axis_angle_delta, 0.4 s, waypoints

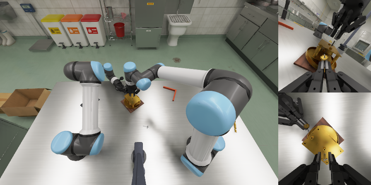R 426 47 146, 1 0 -100, -11 -99 0, 20. L 520 119 56, -77 -63 -3, -56 66 50, 1. Camera -86 -1 856, 60 -1 -80, -2 -100 0

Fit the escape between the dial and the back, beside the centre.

right position: 0.1 0.0 -3.5; rotation: 0.00 1.00 0.01 1.0; gripper: 2.1
left position: 0.0 0.0 0.1; rotation: 0.02 -0.93 -0.36 0.2; gripper: 0.0
